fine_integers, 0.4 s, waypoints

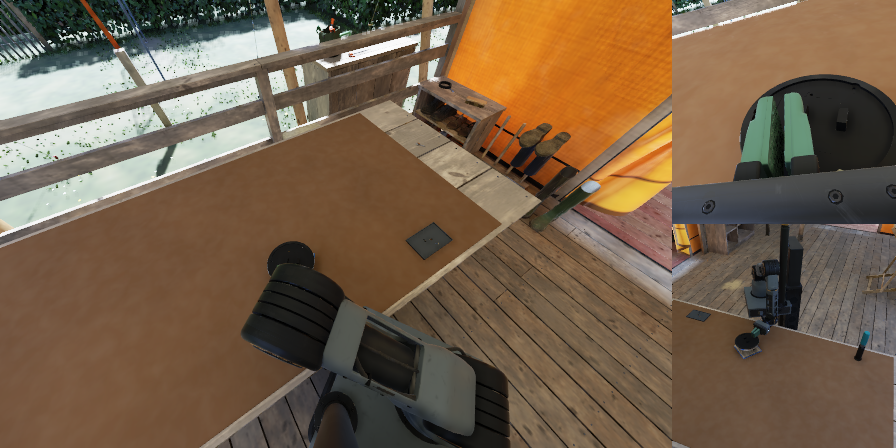R 174 448 105, 73 68 -5, 68 -73 1, 6. Base. Head 25 56. Camera 4 197 736, 51 24 -83, 42 -91 0
17429,44757,10543,-18386,-7251,-17483,609,0,0,0,4366,9767

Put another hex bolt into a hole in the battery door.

17505,44784,10100,-18410,-7206,-17466,0,3,0,5,4361,9768
